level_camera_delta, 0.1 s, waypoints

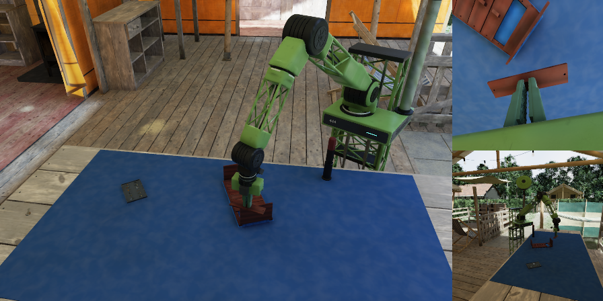R 54 943 1008, 0 100 -1, 91 0 -41, 7. Base. Camera 1097, -2 56 83, 100 3 0

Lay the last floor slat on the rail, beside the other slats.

R511504558501465500493 B500500500
